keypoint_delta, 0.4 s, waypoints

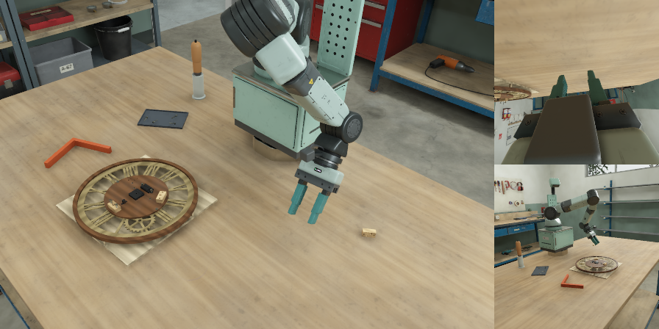R 144 720 740, -36 78 -51, 81 0 -58, 42. Camera 791, 1 62 79, 100 -2 0

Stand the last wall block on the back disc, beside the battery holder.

R620541543537457411558457458
